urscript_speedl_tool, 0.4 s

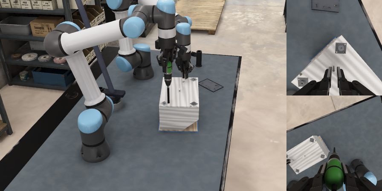R 70 698 1360, 0 100 0, -60 0 -80, 35. L 186 935 1712, 3 100 -3, 65 -5 -76, 13. Camera 1143, -3 53 85, 100 6 0

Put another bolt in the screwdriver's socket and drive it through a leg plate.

speedl(in_tool([0.000, 0.000, 0.000, 0.00, 0.00, 0.00]), a=5) # right
rq_move(180) # right
speedl(in_tool([0.001, -0.004, 0.022, 0.01, 0.02, 0.02]), a=5) # left
rq_move(216) # left
